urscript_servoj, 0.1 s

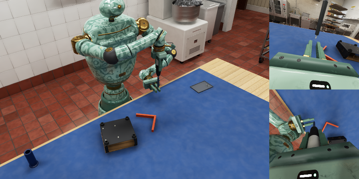R joints 102 -4 -76 74 137 -132 -129, 470 74 306, 0 0 -100, 97 -25 0, 30. L joints 46 37 -96 117 -34 -88 -52, 462 75 128, 97 -25 1, -25 -97 0, 15. Torso joints 300. Base. Camera 1365 -722 1008, -67 46 -59, 59 81 -5
servoj([1.7801, -0.0685, -1.3250, 1.2873, 2.3939, -2.2977, -2.2565]) # right
rq_move(186) # right
servoj([0.8073, 0.6410, -1.6752, 2.0350, -0.5892, -1.5337, -0.9118]) # left
rq_move(221) # left
set_torso([0.300])
set_base([0.000, 0.000, 0.0000])

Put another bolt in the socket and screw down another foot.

servoj([1.7815, -0.0673, -1.3250, 1.2884, 2.3958, -2.2984, -2.2559]) # right
rq_move(255) # right
servoj([0.8071, 0.6407, -1.6763, 2.0357, -0.5899, -1.5358, -0.9152]) # left
